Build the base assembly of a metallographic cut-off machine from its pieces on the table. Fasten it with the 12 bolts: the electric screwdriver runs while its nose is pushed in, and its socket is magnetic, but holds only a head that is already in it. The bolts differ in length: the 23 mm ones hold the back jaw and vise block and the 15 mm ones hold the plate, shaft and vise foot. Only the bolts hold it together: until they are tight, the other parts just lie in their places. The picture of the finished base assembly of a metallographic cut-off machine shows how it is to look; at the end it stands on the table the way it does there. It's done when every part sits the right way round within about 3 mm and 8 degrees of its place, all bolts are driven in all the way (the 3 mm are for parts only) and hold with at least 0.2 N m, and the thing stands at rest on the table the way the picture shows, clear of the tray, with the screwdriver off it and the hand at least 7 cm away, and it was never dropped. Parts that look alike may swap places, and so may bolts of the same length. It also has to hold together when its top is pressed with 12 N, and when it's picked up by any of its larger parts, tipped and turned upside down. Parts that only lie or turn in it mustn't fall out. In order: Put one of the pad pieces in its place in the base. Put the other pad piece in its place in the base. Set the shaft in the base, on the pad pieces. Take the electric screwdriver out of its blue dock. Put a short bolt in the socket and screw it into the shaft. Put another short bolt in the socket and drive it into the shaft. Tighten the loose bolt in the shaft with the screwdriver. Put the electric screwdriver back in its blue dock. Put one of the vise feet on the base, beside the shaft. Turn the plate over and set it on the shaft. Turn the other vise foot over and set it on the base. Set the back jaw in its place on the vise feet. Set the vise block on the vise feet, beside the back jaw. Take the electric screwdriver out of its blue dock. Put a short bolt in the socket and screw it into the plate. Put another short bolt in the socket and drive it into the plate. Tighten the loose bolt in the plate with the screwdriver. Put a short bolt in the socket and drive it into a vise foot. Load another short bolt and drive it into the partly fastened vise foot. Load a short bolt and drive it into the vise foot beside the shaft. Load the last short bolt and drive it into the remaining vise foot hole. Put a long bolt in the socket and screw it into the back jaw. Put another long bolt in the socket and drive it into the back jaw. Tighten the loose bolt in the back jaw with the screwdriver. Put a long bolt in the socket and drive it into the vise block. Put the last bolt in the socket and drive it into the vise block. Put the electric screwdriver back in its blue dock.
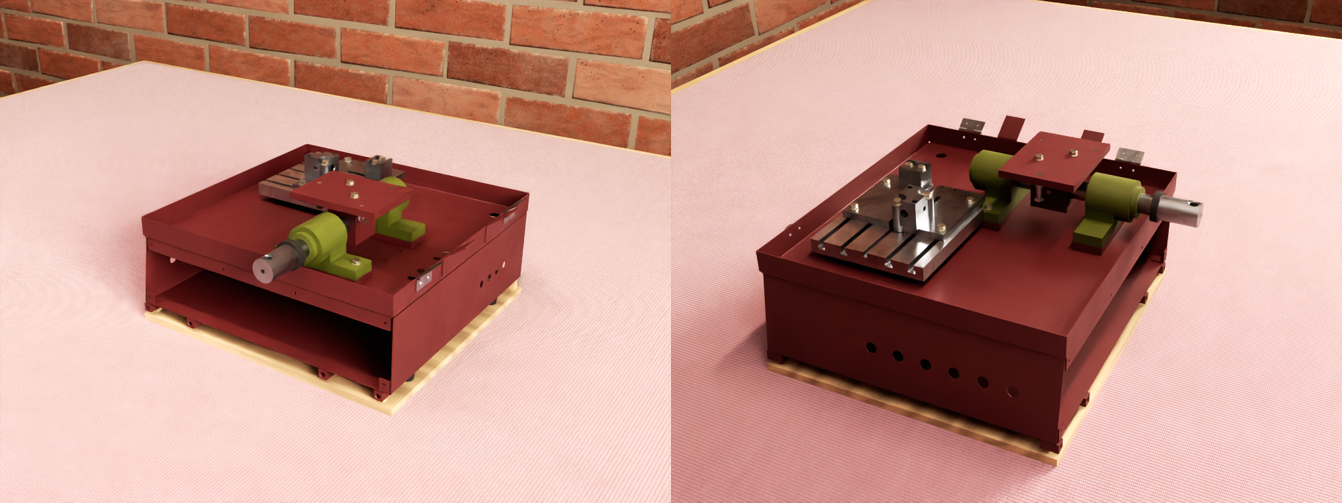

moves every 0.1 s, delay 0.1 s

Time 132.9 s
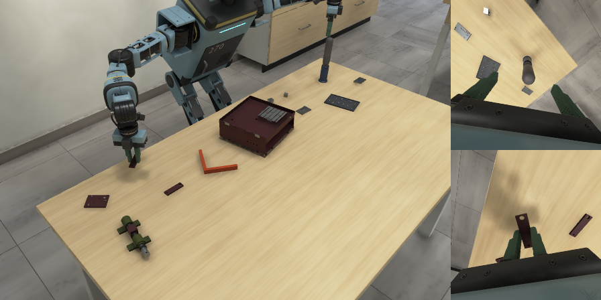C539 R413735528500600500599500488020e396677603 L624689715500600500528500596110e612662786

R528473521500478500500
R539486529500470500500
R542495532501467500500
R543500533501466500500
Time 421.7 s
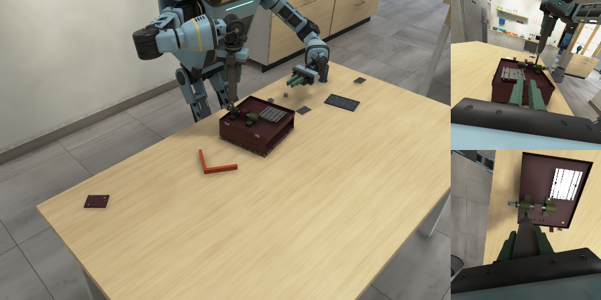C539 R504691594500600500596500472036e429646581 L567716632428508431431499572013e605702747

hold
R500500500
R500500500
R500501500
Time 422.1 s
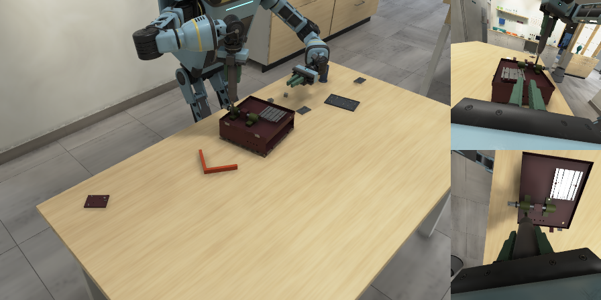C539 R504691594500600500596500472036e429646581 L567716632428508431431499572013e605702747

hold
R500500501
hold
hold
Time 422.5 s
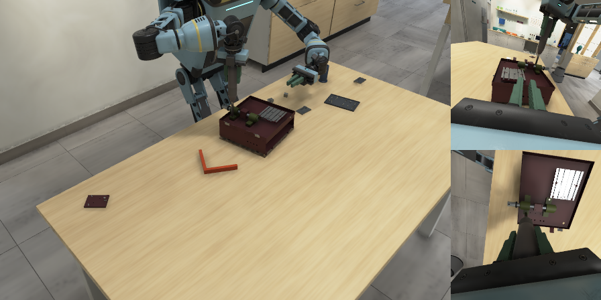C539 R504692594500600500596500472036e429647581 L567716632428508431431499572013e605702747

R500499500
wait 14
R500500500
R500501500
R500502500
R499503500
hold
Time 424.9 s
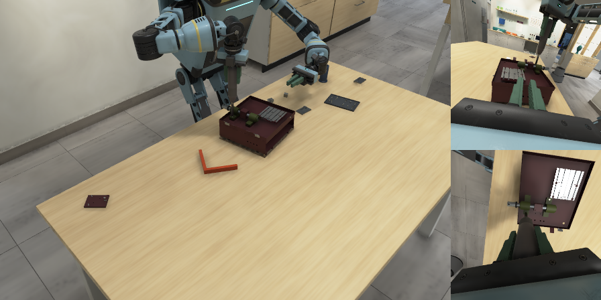C539 R504692594500600500596500472036e429647581 L567716632428508431431499572013e605702747

hold
hold
hold
R500503500
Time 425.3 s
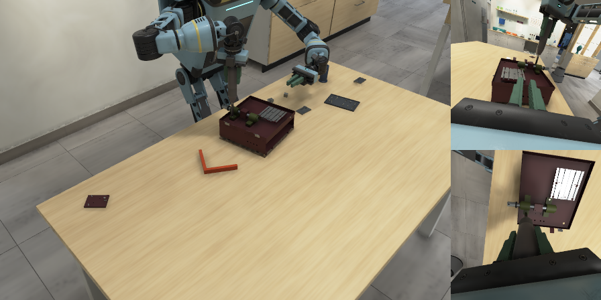C539 R504693594500600500596500472036e429647581 L567716632428508431431499572013e605702747

R499503500
hold
hold
hold
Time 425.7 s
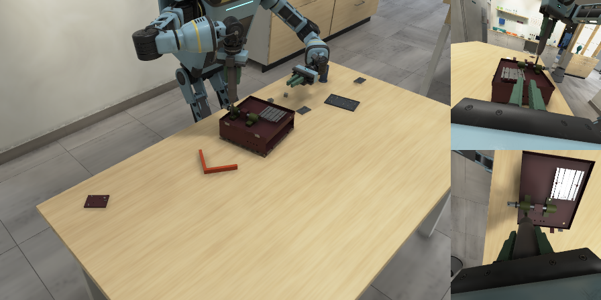C539 R504693594500600500596500472036e428647581 L567716632428508431431499572013e605702747

hold
hold
hold
hold
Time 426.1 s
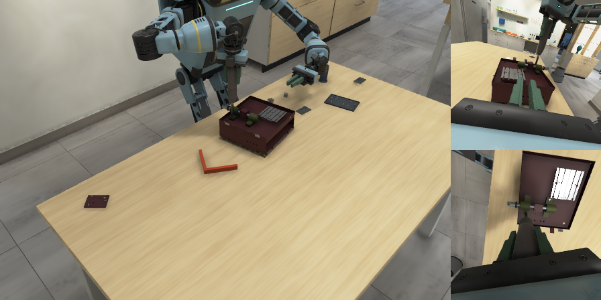C539 R504693594500600500596500472036e428647581 L567716632428508431431499572013e605702747

hold
hold
hold
hold
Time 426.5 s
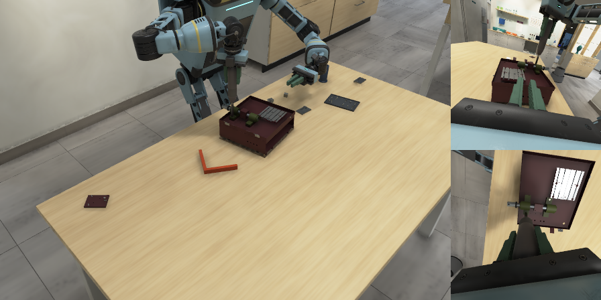C539 R504693594500600500596500472036e428647581 L567716632428508431431499572013e605702747

hold
R500502500
hold
hold
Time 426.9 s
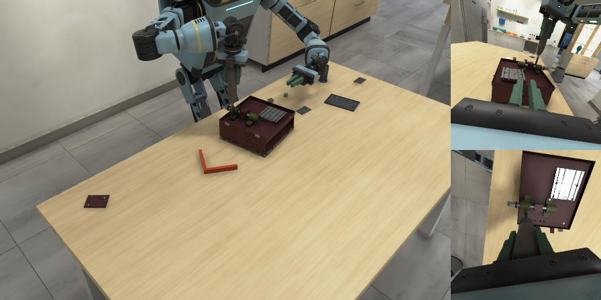C539 R504693594500600500596500472036e429647581 L567716632428508431431499572013e605702747

hold
hold
hold
hold
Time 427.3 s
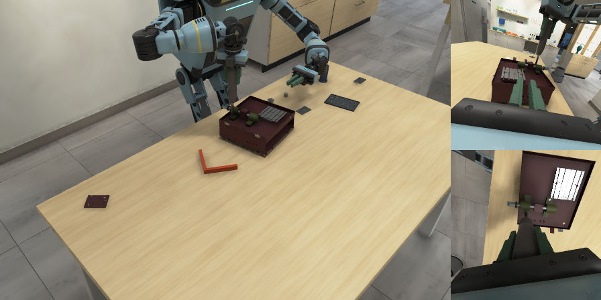C539 R504693594500600500596500472036e429647581 L567716632428508431431499572013e605702747

hold
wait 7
R499502499
hold
hold
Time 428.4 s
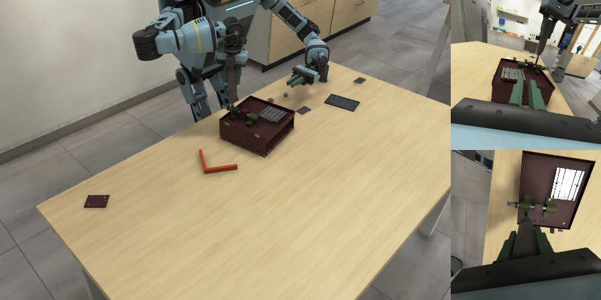C539 R504693594500600501596500472036e428647581 L567716632428508431431499572013e605702747

hold
R500503500
hold
hold
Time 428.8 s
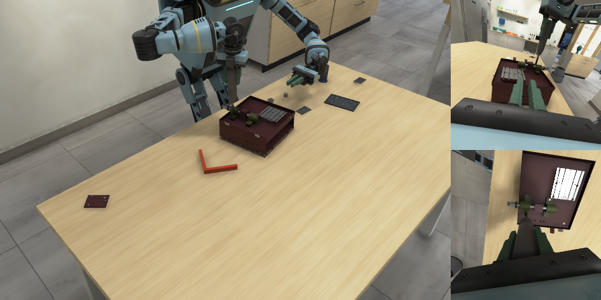C539 R504693594500600500596500472036e428647581 L567716632428508431431499572013e605702747

R500502499
hold
R500503500
hold
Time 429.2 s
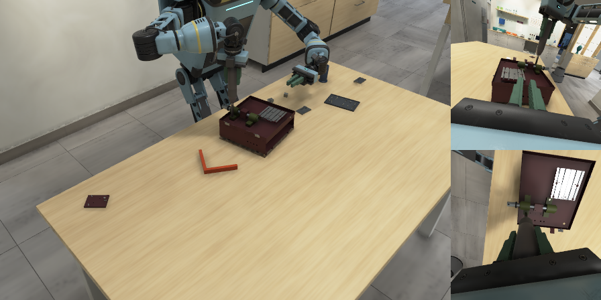C539 R504693594500600501596500472036e429647581 L567716632428508431431499572013e605702747

hold
R500502500
hold
hold
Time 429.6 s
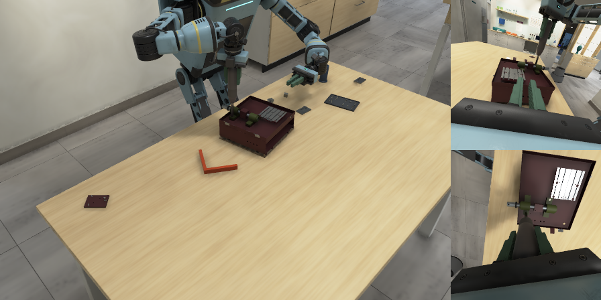C539 R504694594500600500596500472036e429647581 L567716632428508431431499572013e605702747

hold
hold
hold
R500503500
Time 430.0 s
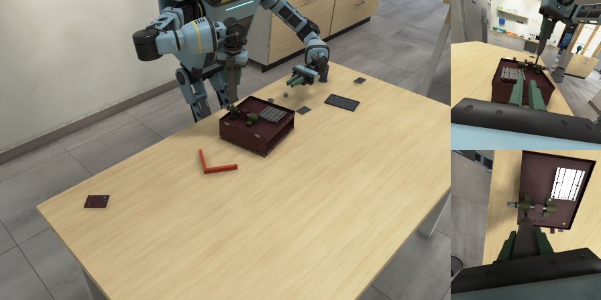C539 R504694594500600500596500472036e429647581 L567716632428508431431499572013e605702747

hold
hold
hold
hold
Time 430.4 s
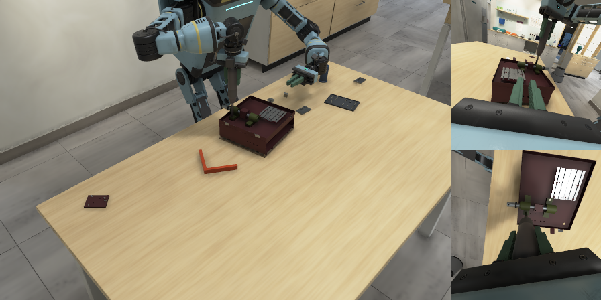C539 R504694594500600500596500472036e429648581 L567716632428508431431499572013e605702747

hold
hold
hold
hold
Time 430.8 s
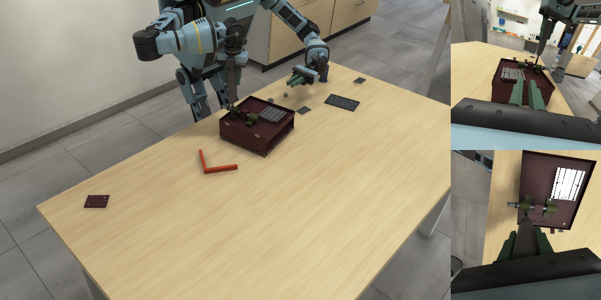C539 R504694594500600500596500473036e429648581 L567716632428508431431499572013e605702747

R501502500
hold
R500502499
hold
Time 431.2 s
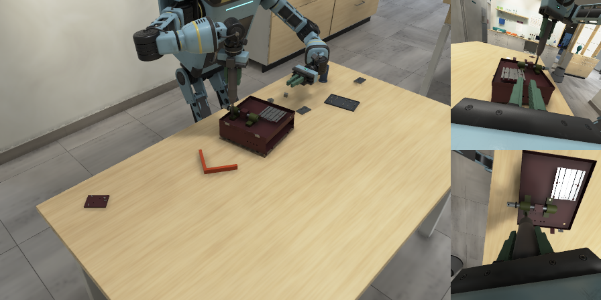C539 R504694594500600500596500472036e429648581 L567716632428508431431499572013e605702747

hold
R500503500
hold
R500503500
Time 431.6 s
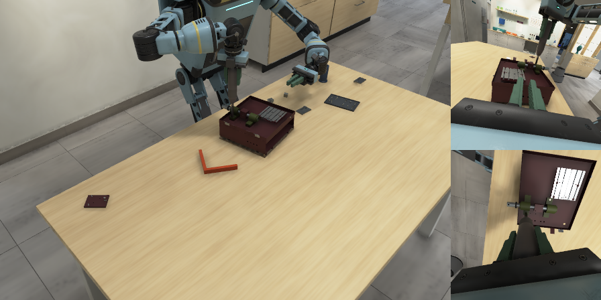C539 R504694594500600500596500472036e429648581 L567716632428508431431499572013e605702747

R500503500
hold
hold
hold
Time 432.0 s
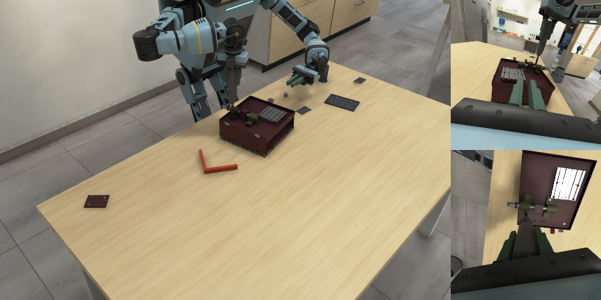C539 R504694594500600500596500472036e429648581 L567716632428508431431499572013e605702747

hold
hold
hold
hold
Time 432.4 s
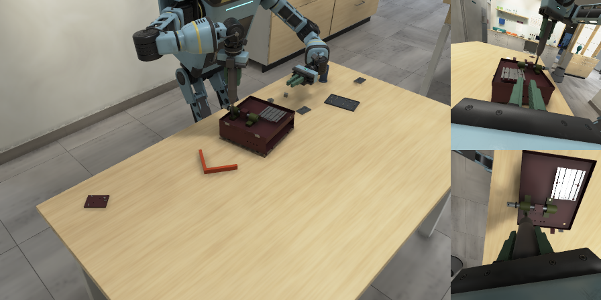C539 R504694594500600500596500472036e429648581 L567716632428508431431499572013e605702747

hold
hold
hold
hold
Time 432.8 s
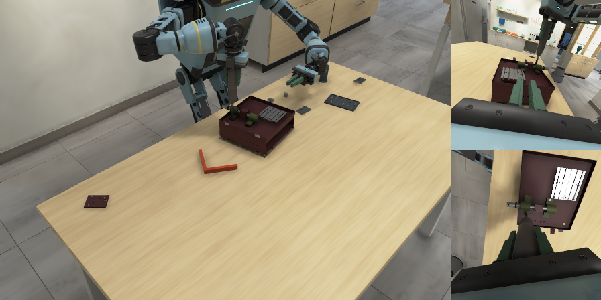C539 R504694594500600500596500472036e429648581 L567716632428508431431499572013e605702747

hold
hold
hold
hold
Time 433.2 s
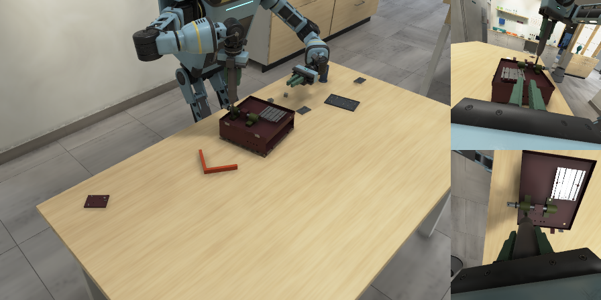C539 R504694594500600500596500472036e429648581 L567716632428508431431499572013e605702747

hold
hold
hold
R500501500
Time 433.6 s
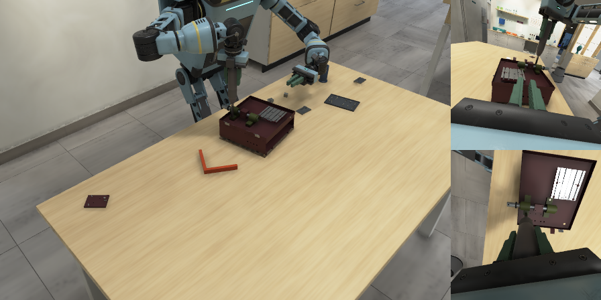C539 R504694594500600500596500472036e429648581 L567716632428508431431499572013e605702747

R499491499
R503481499
R516475500
R531476502
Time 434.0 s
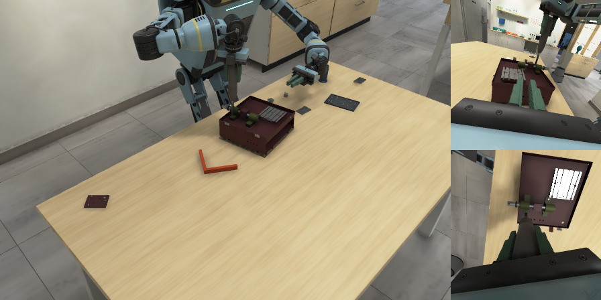C539 R505689594500600500596500472036e429647581 L567716632428508431431499572013e605702747

R543483502e545489494
R549492503
R542502504
R530510503
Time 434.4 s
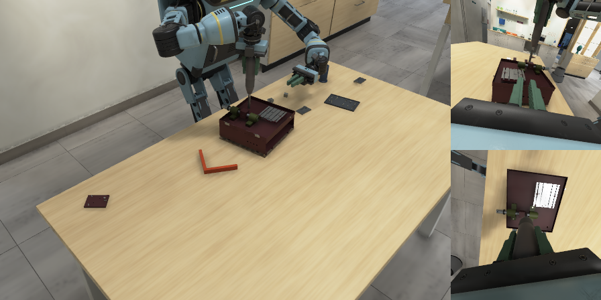C539 R524684595500600501596500472036e448643579 L568716632428508431431499572013e605702747

R516513501
R505513500
R500510500
R500506500
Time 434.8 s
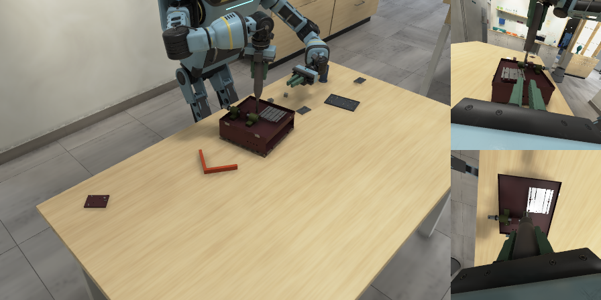C539 R530689596500600500596500472036e456645579 L567716632428508431431499572013e605702747

R500503500
hold
hold
R499499500
hold
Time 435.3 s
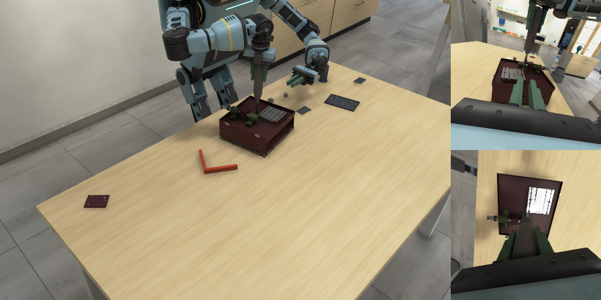C539 R530691596500600500596500472036e455646578 L567716632428508431431499572013e605702747

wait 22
R500499500
R500500499
R500502499
R500502499
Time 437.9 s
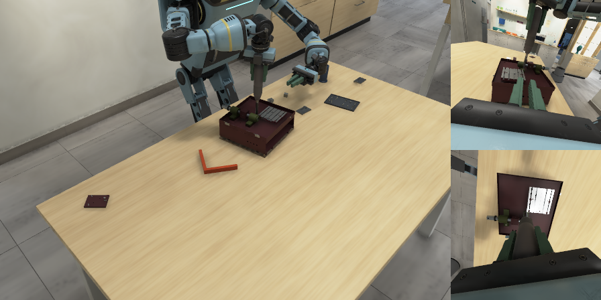C539 R530691595500600500596500472036e455646578 L567716632428508431431499572013e605702747

R500502499
hold
R500501500
R500501500
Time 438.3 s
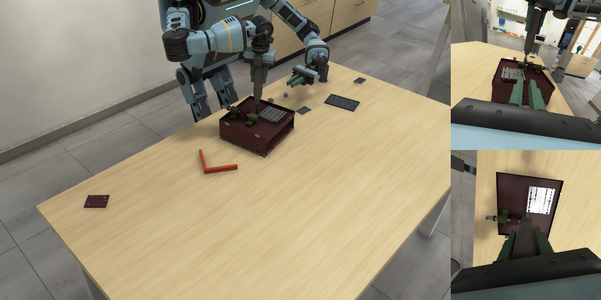C539 R530692595500600501596500472036e455647578 L567716632428508431431499572013e605702747

R500502500
R500503500
hold
hold
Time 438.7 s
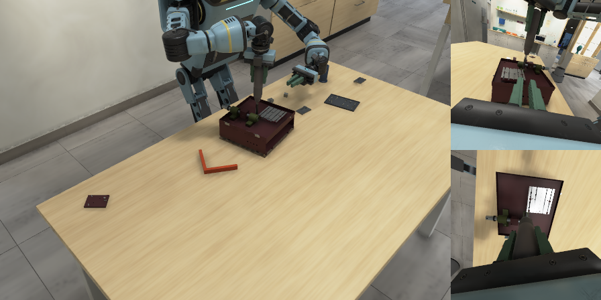C539 R530693595500600500596500472036e455647578 L567716632428508431431499572013e605702747

hold
hold
hold
hold
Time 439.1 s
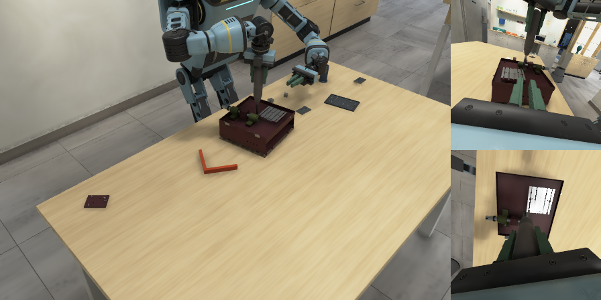C539 R530693595500600500596500472036e455647578 L567716632428508431431499572013e605702747

R500500500
hold
R500499499
hold
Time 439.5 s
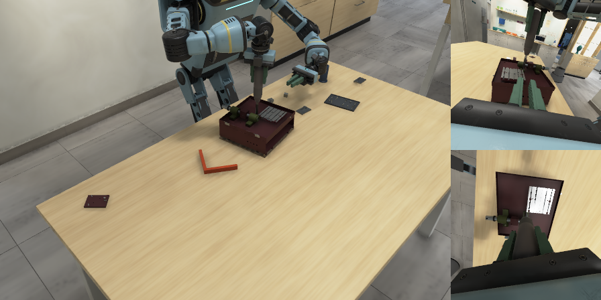C539 R530693595500600500596500472036e455647578 L567716632428508431431499572013e605702747

hold
hold
hold
hold
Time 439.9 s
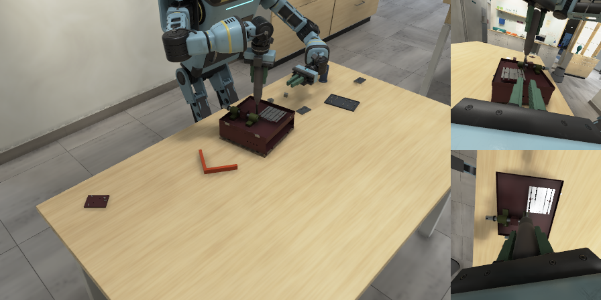C539 R530693595500600501596500472036e455647578 L567716632428508431431499572013e605702747

hold
hold
hold
hold
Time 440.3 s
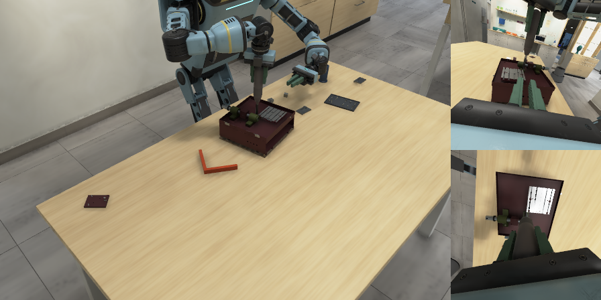C539 R530693595500600501596500472036e455647578 L567716632428508431431499572013e605702747

hold
hold
hold
hold
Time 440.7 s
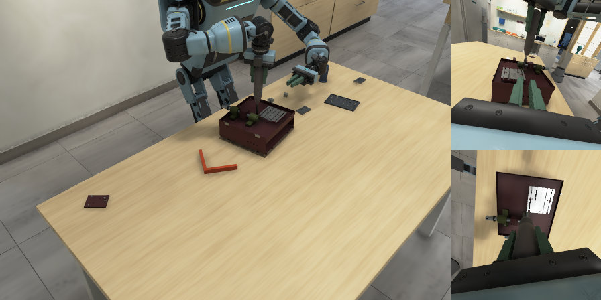C539 R530693595500600501596500472036e455647578 L567716632428508431431499572013e605702747

R500500500
R500501500
R500504500
R500505500
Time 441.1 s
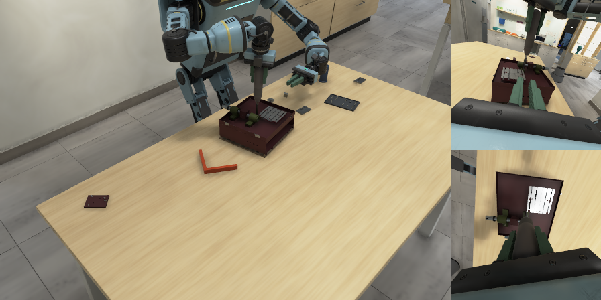C539 R530693595500600501596500472036e455647578 L567716632428508431431499572013e605702747

hold
hold
hold
hold
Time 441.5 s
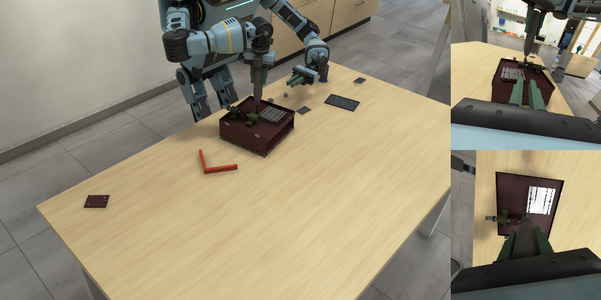C539 R530694595500600500596500472036e455647578 L567716632428508431431499572013e605702747

R500502500
hold
hold
hold
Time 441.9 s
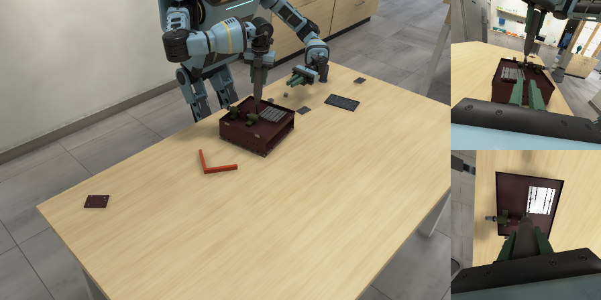C539 R530694595500600500596500472036e455647578 L567716632428508431431499572013e605702747

hold
hold
R499502499
hold
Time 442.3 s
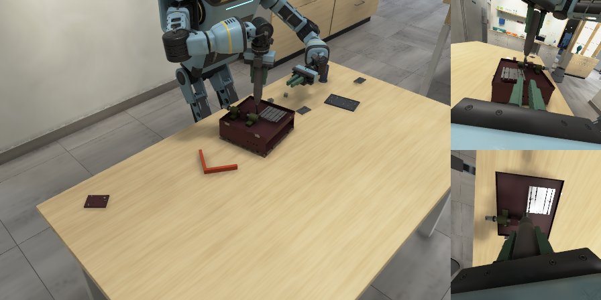C539 R530694595500600500596500472036e455647578 L567716632428508431431499572013e605702747

R499503500e499498499
hold
hold
hold
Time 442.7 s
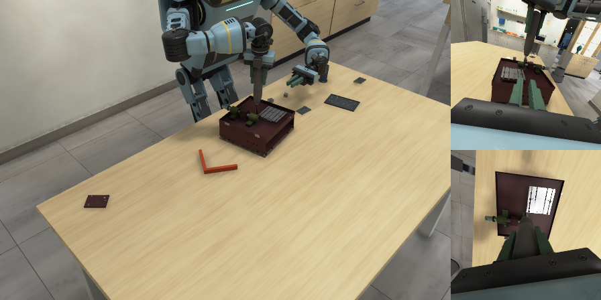C539 R530694595500600500596500472036e455647578 L567716632428508431431499572013e605703747

R500503500
R500503500
hold
R500503499
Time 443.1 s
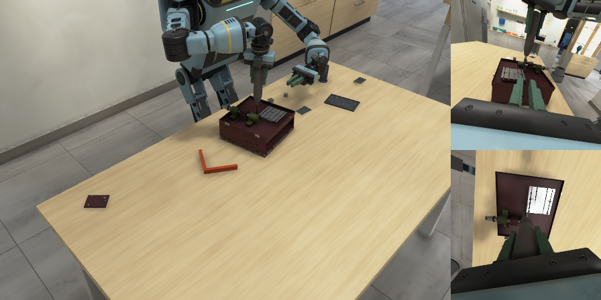C539 R530694595500600500596500473036e455647578 L567716632428508431431499572013e606702747

hold
hold
R500504500
hold
